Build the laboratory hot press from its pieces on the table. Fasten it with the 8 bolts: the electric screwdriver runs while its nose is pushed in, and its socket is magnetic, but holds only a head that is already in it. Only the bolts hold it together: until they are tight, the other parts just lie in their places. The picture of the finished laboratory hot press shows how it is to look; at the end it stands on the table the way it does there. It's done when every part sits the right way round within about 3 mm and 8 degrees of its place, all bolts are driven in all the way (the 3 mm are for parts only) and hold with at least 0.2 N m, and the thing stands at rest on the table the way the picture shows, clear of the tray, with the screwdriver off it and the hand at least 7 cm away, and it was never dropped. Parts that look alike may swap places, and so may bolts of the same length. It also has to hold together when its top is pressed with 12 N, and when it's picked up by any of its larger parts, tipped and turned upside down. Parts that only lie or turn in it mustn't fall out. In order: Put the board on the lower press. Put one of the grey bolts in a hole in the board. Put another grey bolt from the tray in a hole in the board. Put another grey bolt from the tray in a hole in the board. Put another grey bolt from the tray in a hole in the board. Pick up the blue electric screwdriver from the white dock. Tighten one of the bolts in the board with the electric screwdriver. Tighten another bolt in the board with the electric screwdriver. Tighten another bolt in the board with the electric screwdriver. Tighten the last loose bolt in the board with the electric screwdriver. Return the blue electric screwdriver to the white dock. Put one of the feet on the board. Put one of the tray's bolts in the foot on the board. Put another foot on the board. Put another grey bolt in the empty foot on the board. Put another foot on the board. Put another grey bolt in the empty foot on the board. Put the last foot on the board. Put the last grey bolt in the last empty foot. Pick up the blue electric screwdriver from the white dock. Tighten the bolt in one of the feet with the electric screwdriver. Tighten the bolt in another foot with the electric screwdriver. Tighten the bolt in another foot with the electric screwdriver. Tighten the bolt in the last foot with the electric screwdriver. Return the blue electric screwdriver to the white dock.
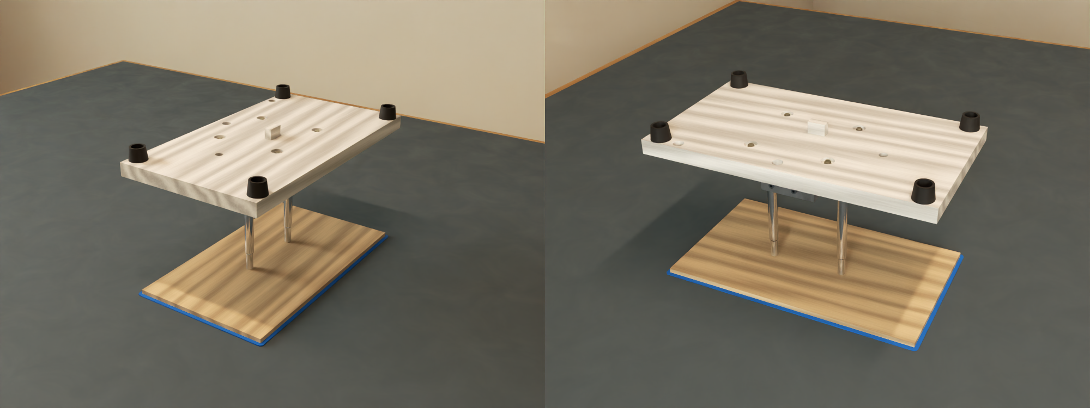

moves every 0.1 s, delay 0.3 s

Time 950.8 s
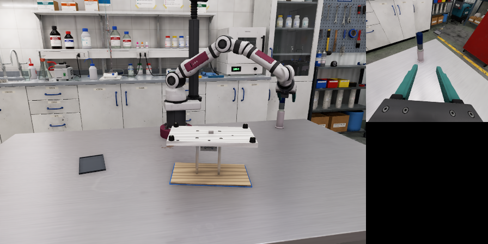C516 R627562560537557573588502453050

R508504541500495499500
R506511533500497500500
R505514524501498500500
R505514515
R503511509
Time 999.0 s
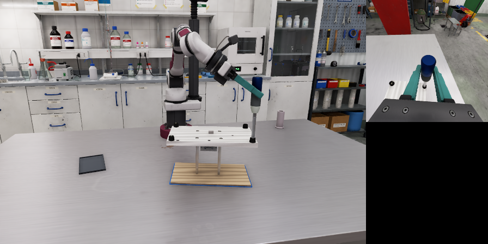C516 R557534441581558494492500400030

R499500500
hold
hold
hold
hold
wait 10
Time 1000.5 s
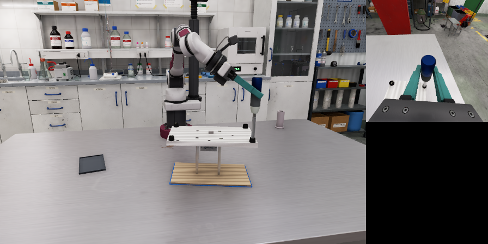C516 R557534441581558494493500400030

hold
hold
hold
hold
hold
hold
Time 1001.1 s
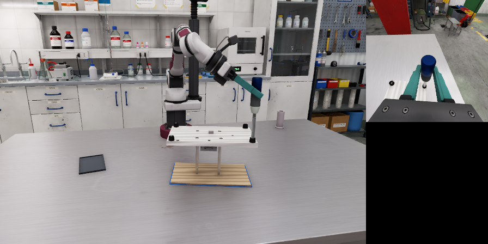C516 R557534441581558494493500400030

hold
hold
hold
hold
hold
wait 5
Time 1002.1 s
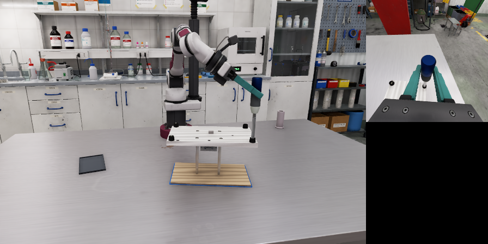C516 R557534441581558494493500400030

R500500500
R500501500
hold
R500502500
R500503500
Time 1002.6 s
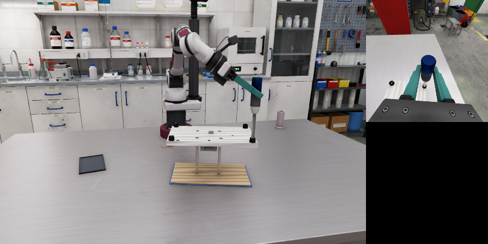C516 R557534441581558494492500400030

R500504500
R500504500
hold
hold
R500504500
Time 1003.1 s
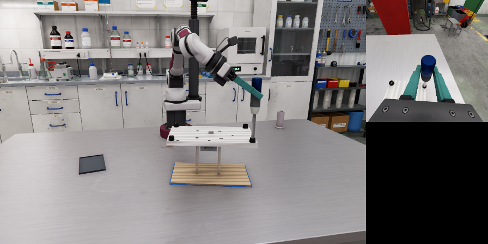C516 R557535441581558494492500400030

hold
hold
hold
hold
hold
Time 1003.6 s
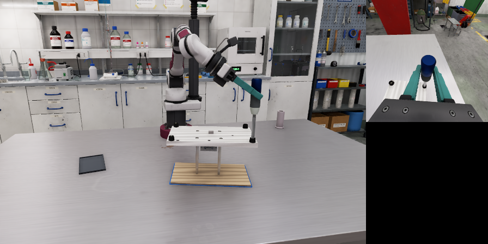C516 R557535441582558494493500400030

hold
R500504500
hold
hold
hold
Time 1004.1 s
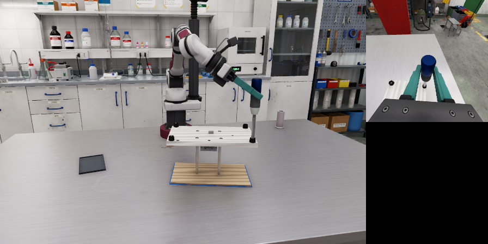C516 R557535441581558494493500400030

R500504499
hold
hold
R500504500
hold
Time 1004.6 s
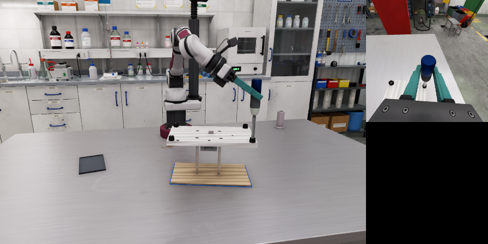C516 R557536441582558494493500400030

hold
hold
R501504500
hold
hold
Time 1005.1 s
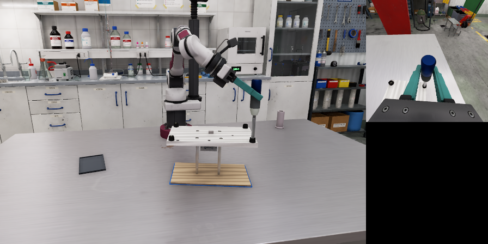C516 R557536441582558494493500400030

hold
R500504499
hold
hold
hold
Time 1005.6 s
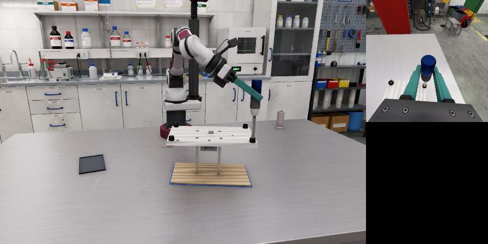C516 R557536441581558494493500400030

R500504500
hold
hold
hold
R501504500
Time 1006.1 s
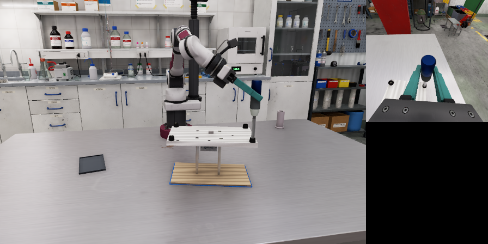C516 R557536441582558494493500400030

hold
hold
R500504500
hold
hold
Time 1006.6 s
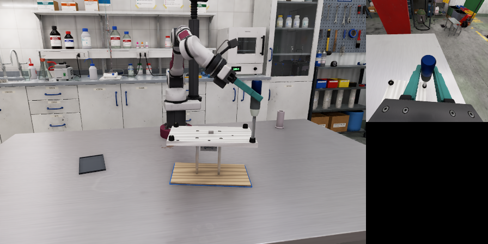C516 R557537441581558494493500400030

hold
R500504499
hold
R500504500
R500504500
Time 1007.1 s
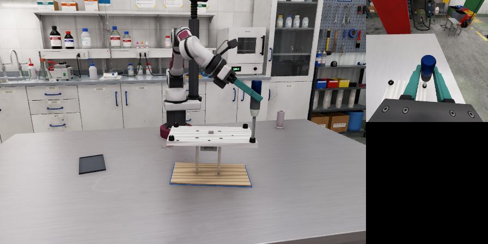C516 R557537441581558494493500400030

hold
hold
hold
hold
hold
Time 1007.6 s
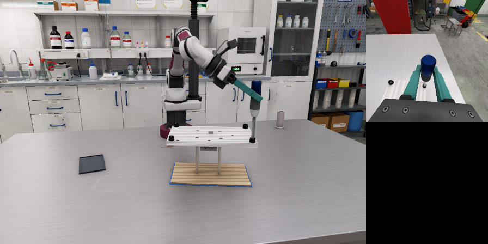C516 R557537441582558494493500400030

hold
hold
hold
hold
hold
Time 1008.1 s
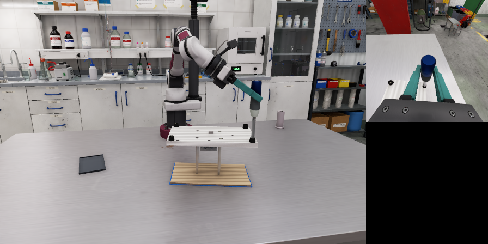C516 R557537441582557494493500400030

hold
hold
hold
hold
hold
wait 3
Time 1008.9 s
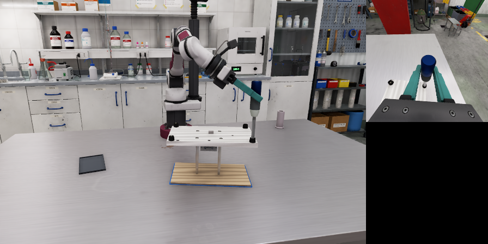C516 R557537441582557494493500400030

hold
hold
hold
hold
hold
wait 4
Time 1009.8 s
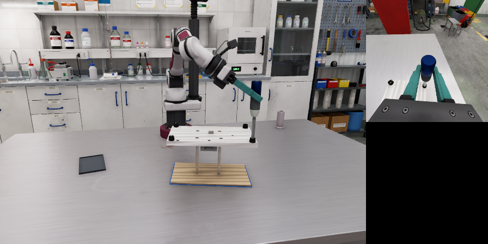C516 R557537441582557494493500400030

hold
hold
hold
hold
hold
hold
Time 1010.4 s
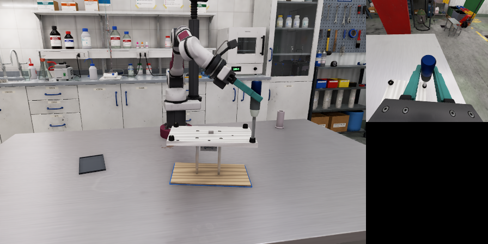C516 R557537441582557494493500400030

hold
hold
hold
hold
hold
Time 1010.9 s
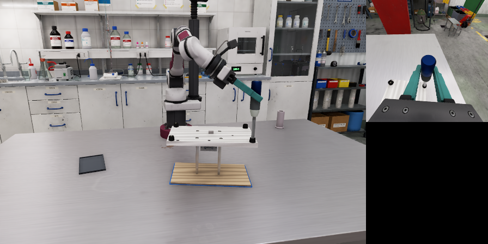C516 R557537441582557494493500400030

hold
hold
hold
hold
hold
hold
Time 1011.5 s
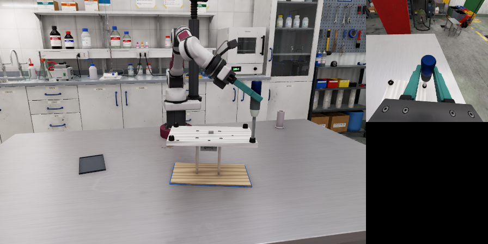C516 R557537441582557494493500400030

hold
hold
hold
hold
hold
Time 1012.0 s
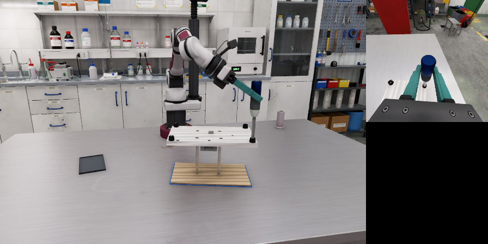C516 R557537441582557494493500400030

hold
hold
hold
hold
hold
hold
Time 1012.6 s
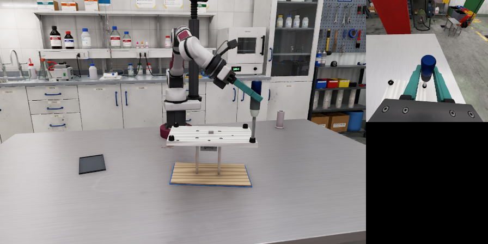C516 R557537441582557494493500400030

R500502500
R501495500
R500488500
R498484500
R494485500
R484491500500502500500
R473496501500504500500
R462497502500505500500
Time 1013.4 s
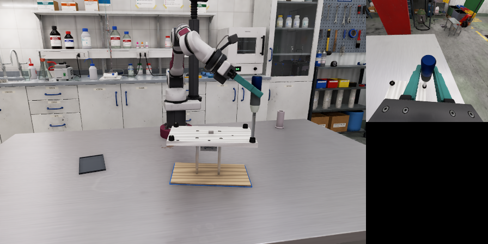C516 R557533441581558494493500400030

R454498503500505500500
R451499504500505501500
R451499504501505501500
R450499503501506500500
R450499503500506500500
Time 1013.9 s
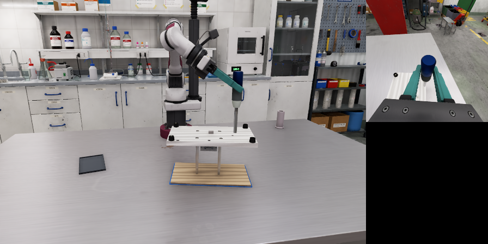C516 R540530442581558488485500401030

R451498503500506501500
R451498503500506501500
R453498502500506500500
R457499502500506500500
R467500502500504500500
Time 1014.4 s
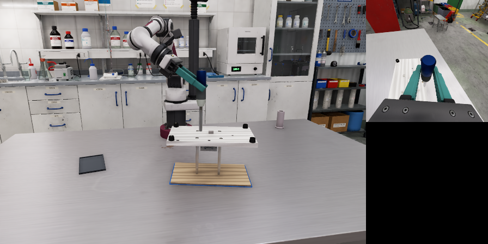C516 R513529444579558479474500404030

R478501501500502500500
R489505500500501500500
R496510500
hold
R500502500
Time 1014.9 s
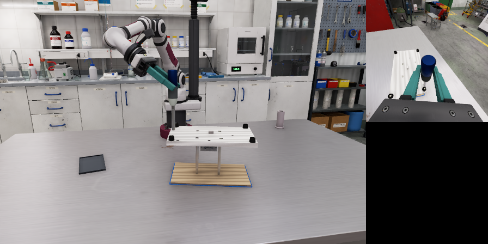C516 R493529445577558472466500406030

hold
hold
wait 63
R500501500
R500502500
R500502500
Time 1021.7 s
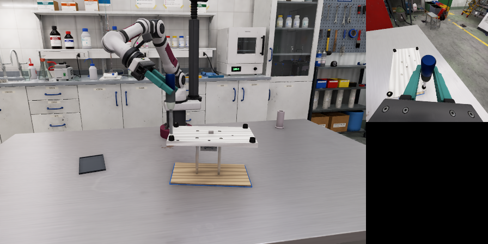C516 R492532445577558472465500406030

hold
R500501500
hold
R499501501
R499501501
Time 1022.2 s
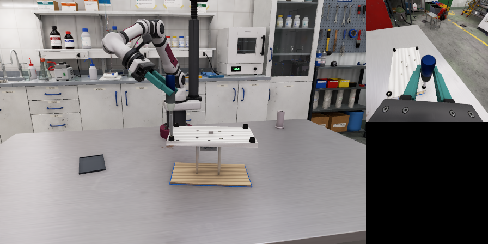C516 R492533445577558472465500406030

R500501500
R500502500
R500502500
R500502500
hold
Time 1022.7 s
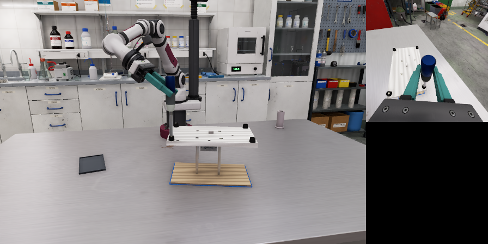C516 R492534445577558472465500406030

R500500501
hold
R500500501
hold
R500499500
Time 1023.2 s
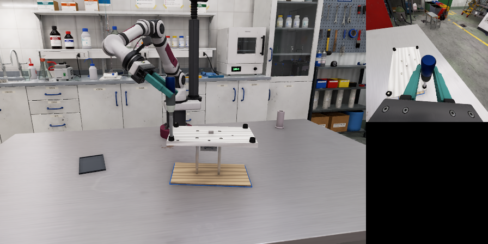C516 R492534445577558471465500406030

R500498500
hold
hold
R500500500
hold
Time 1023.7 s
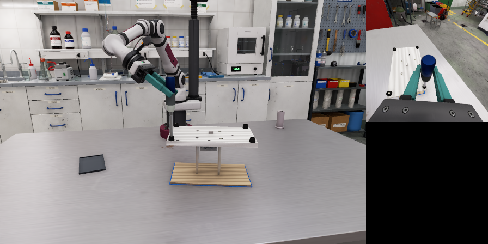C516 R492534446577558472465500406030

hold
R499500500
hold
R500500500
hold
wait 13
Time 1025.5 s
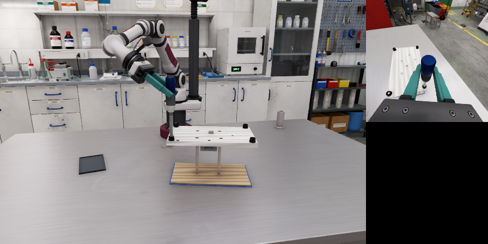C516 R492534446577558472465500406030

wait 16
R500501500
hold
R500502500
R500503500
R500504500
R500504500
R500504500
hold
hold
hold
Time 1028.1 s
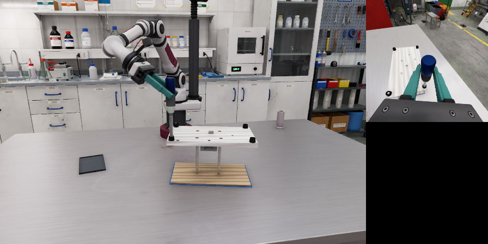C516 R492535446577557472465500406030

hold
R500503500
hold
R500503499
hold
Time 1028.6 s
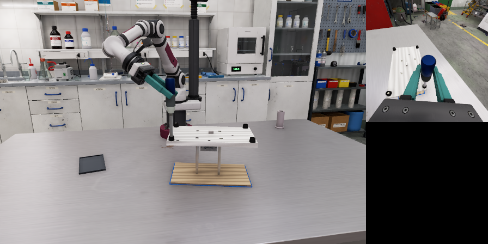C516 R492535446577557472465500406030

R500504500
hold
hold
hold
hold
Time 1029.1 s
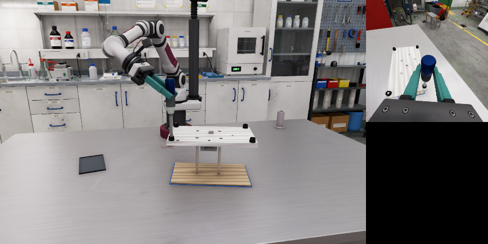C516 R492536446577557472465500406030

hold
hold
hold
R501504500
hold
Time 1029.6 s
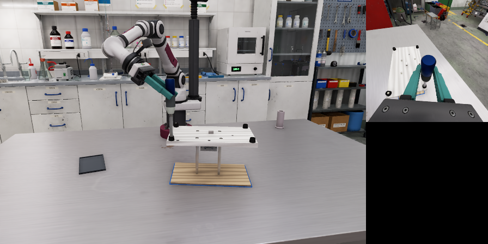C516 R492536446577557472465500406030

hold
hold
hold
hold
R500504500
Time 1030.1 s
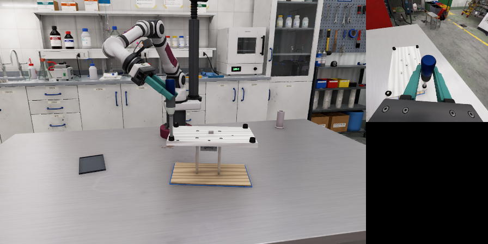C516 R492536446577557472465500406030

hold
hold
hold
hold
hold
